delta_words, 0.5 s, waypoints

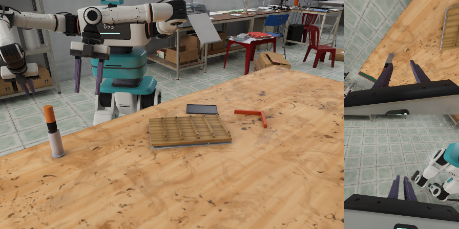R -635 454 1123, -19 80 57, 94 -2 34, 15. L -308 368 913, -12 93 -36, 99 13 2, 62. Base. Camera 580, 0 45 89, 100 0 0

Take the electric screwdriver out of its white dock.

R right 0 tipaway 0 L left 82 up 15 near 43 tipnear 9 cw 17 tipright 5 B500500500
